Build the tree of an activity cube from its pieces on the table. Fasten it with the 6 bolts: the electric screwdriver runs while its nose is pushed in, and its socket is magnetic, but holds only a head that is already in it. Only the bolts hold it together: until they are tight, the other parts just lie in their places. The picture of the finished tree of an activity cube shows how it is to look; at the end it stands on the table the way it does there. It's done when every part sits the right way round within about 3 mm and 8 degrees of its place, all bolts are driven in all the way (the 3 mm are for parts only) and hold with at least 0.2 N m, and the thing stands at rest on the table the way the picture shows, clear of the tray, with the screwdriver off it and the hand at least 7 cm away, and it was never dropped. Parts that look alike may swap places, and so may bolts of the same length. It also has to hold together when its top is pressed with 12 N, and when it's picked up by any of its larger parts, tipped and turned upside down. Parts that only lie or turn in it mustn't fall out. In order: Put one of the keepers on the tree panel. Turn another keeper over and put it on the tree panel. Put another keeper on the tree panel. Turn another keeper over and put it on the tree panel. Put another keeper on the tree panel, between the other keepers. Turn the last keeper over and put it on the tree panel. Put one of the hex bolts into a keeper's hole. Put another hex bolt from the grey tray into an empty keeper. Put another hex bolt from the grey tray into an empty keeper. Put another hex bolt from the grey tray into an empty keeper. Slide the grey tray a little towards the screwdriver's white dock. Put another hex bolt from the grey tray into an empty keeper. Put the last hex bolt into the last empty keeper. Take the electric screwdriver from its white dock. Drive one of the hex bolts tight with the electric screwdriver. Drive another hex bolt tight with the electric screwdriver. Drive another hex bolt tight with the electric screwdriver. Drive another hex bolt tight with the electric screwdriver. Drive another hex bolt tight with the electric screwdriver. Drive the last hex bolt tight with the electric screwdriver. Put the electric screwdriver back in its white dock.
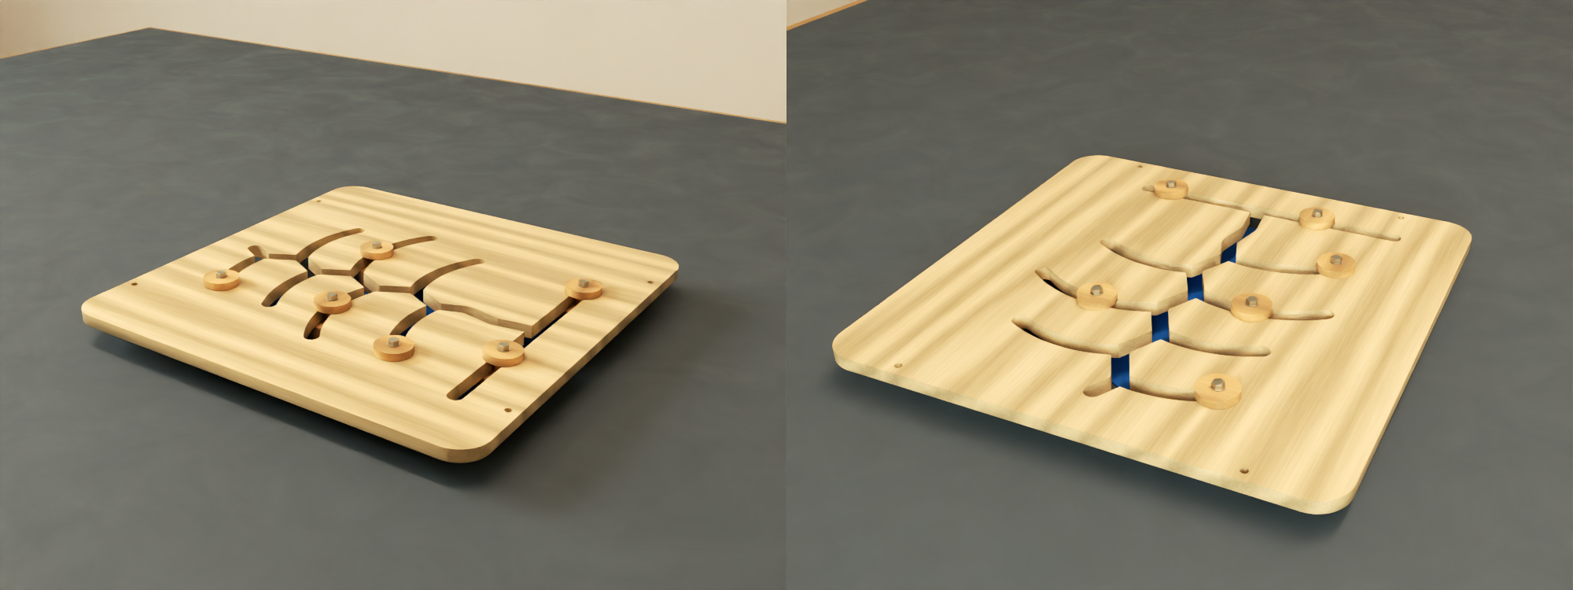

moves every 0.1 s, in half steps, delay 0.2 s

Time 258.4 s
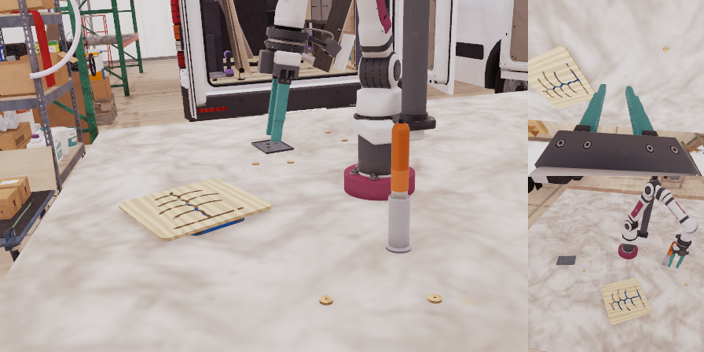C518 R503558467479598497516500401036

R528574429496500507500
R528576429495500509500
R527576431495498509500
R525576433495498509500
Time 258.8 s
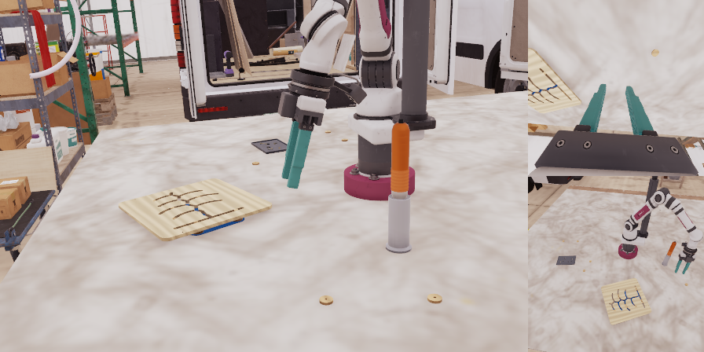C518 R509574452472596496516500401036

R527576434496498507500
R523572441496498507500
R520566449495500506500
R516558456496500505500
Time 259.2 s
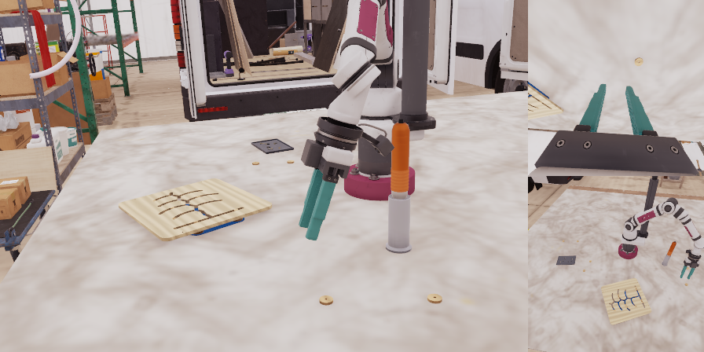C518 R514590438466594495517501401036

R512552463496498505500
R509546471
R505538481
R502528488499500502500
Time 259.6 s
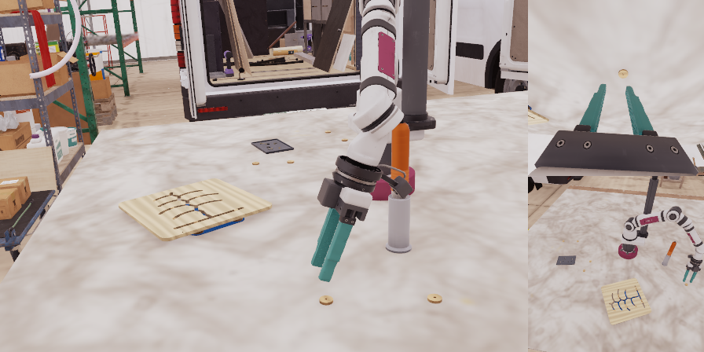C518 R517602430463593494517500401036

R500518494
R500508497
hold
hold
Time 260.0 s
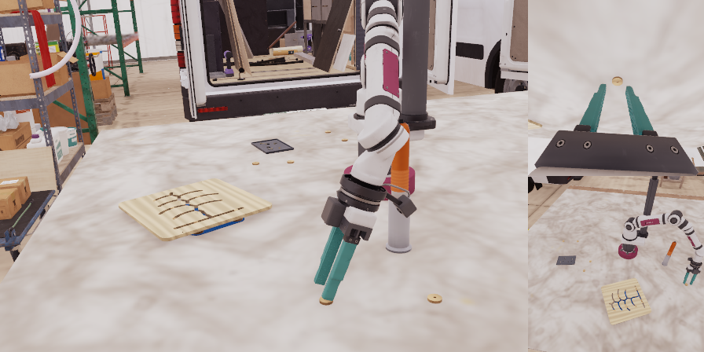C518 R518606428463593493517500401036

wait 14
R500504500
R500508500
R501512498
R501514498
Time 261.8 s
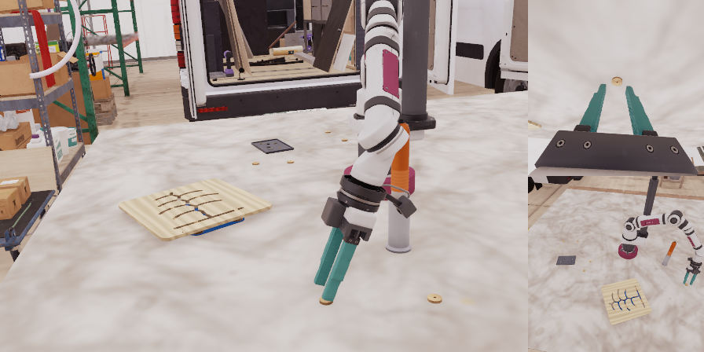C518 R518607428463593493517499401036

R500514500
R500512500
R501512498
R501512498
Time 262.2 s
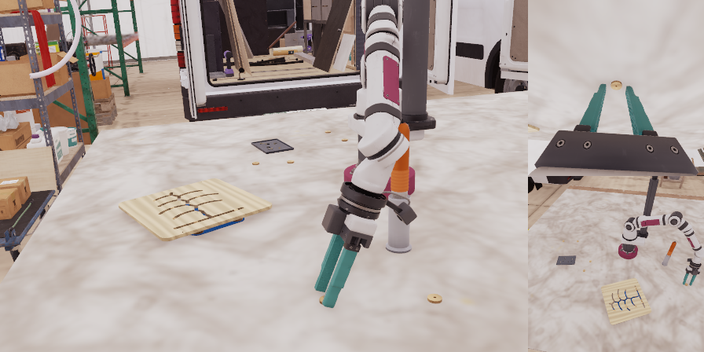C518 R518610428463593493517499401036

R500500500
hold
hold
hold
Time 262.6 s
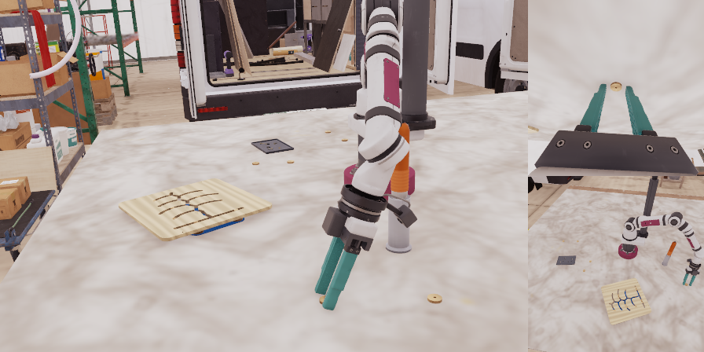C518 R518610428463593493517499401036

hold
R500500500500500500495
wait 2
R500500500500500500495
hold
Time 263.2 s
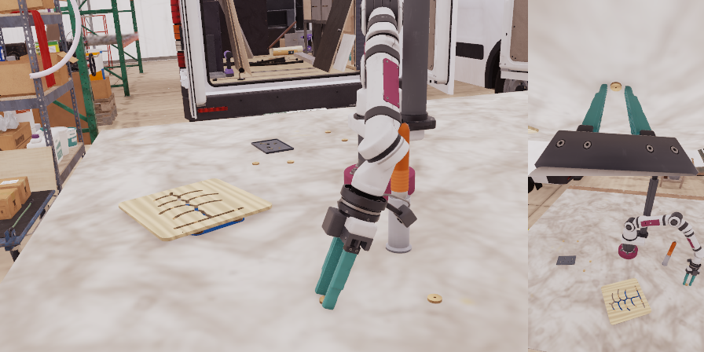C518 R518610428463593493517499401031

R500500500500500500495
hold
R500500500500500500495
hold
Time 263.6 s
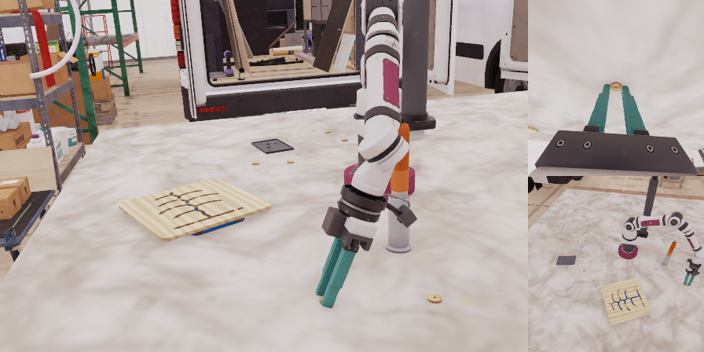C518 R518610428463593493517499401021

R500500500500500500495
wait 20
R499496502
R496488505
R491482514
R482476524
